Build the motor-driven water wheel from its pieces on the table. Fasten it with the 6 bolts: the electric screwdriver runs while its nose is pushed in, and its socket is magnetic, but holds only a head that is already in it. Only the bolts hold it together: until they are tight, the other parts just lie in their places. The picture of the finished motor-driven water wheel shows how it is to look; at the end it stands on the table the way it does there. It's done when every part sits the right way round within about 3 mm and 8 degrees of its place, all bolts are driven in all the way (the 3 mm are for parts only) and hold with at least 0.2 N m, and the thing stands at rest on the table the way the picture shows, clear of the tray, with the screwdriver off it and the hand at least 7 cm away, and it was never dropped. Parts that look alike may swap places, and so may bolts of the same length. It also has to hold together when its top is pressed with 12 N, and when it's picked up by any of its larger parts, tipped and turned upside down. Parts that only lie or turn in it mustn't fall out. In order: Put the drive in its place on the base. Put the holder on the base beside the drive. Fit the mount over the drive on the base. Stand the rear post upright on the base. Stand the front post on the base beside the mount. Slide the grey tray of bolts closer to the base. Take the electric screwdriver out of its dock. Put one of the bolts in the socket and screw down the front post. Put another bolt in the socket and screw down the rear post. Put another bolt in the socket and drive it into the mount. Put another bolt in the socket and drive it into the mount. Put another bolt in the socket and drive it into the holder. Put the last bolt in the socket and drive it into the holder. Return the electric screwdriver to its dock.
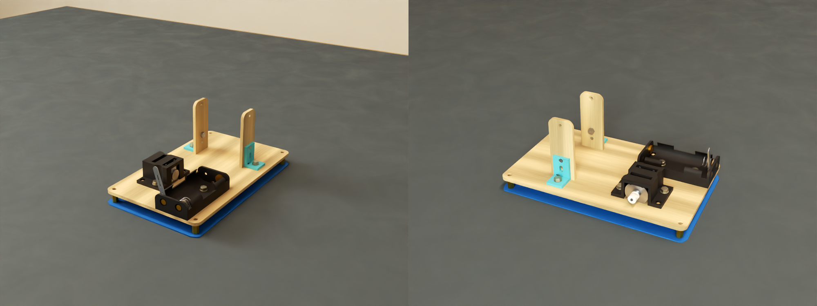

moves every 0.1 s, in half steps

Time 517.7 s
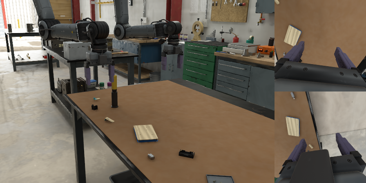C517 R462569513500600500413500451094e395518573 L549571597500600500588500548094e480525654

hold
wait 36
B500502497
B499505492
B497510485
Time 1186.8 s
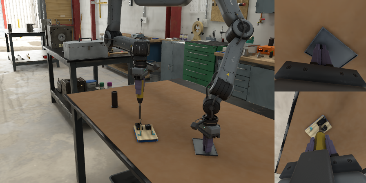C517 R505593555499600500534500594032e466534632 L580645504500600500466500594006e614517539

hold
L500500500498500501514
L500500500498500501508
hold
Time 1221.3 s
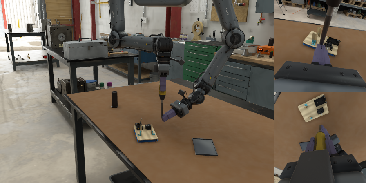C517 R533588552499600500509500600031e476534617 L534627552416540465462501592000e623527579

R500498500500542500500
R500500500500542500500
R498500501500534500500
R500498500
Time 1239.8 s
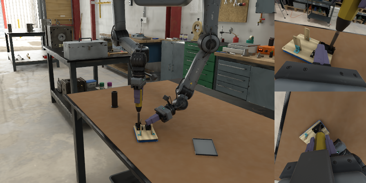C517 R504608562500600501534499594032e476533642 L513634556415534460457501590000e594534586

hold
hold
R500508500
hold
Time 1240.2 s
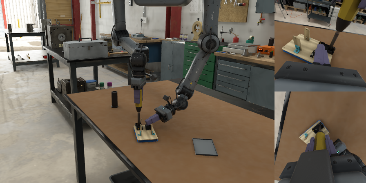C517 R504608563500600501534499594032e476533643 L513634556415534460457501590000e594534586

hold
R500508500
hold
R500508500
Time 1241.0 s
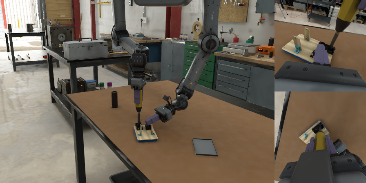C517 R504608562500600501534499594032e476533642 L513634556415534460457501590000e594534586

hold
hold
hold
hold
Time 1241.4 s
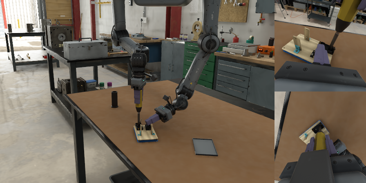C517 R504608563500600501534499594032e476533642 L513634556415534460457501590000e594534586

hold
hold
hold
hold
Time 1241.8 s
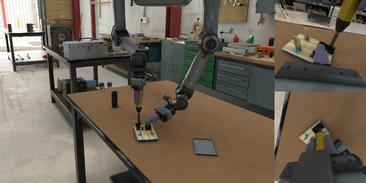C517 R504608562500600501534499594032e476533642 L513634556415534460457501590000e594534586

hold
hold
hold
hold
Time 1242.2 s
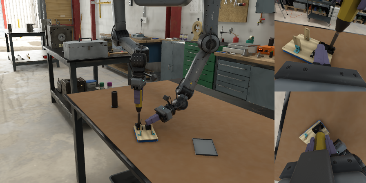C517 R504608563500600501534499594032e477533642 L513634556415534460457501590000e594534586

hold
hold
hold
hold
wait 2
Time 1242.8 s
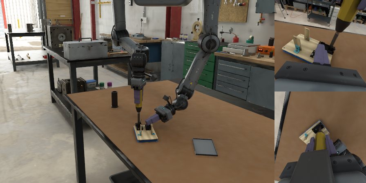C517 R504608562500600501534499594032e477533642 L513634556415534460457501590000e594534586

hold
hold
hold
hold
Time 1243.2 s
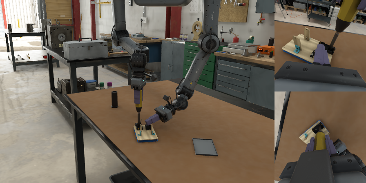C517 R504608562500600501534499594032e477533642 L513634556415534460457501590000e594534586

hold
hold
hold
hold
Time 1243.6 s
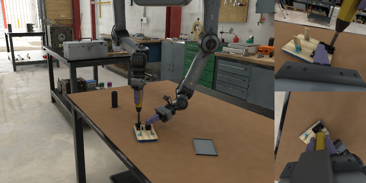C517 R504608562500600501534499594032e477533642 L513634556415534460457501590000e594534586

hold
hold
hold
hold
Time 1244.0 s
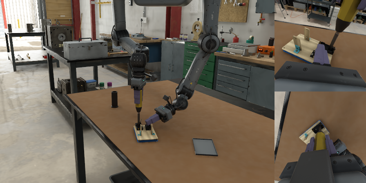C517 R504608562500600501534499594032e477533642 L513634556415534460457501590000e594534586

hold
hold
hold
hold
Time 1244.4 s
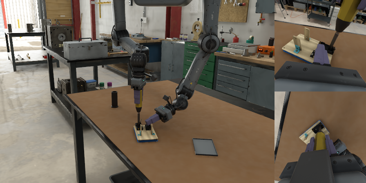C517 R504608562500600501534499594032e477533642 L513634556415534460457501590000e594534586

hold
hold
hold
hold
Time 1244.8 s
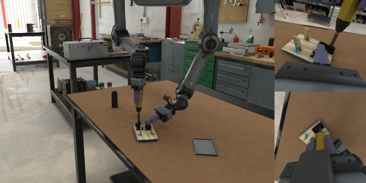C517 R504608563500600501535499594032e477533642 L513634556415534460457501590000e594534586

hold
hold
hold
hold
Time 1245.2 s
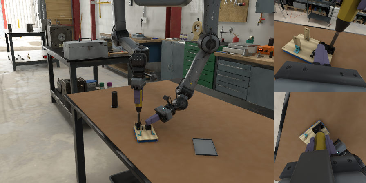C517 R504608563500600501535499594032e477533642 L513634556415534460457501590000e594534586

hold
hold
hold
hold
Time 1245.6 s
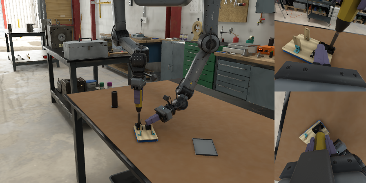C517 R504608563500600501535499594032e477533642 L513634556415534460457501590000e594534586

hold
hold
hold
hold
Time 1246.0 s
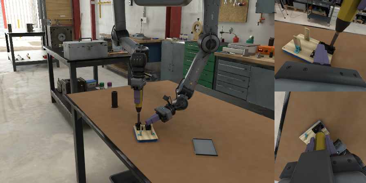C517 R504608563500600501535499594032e477533642 L513634556415534460457501590000e594534586

hold
hold
hold
hold
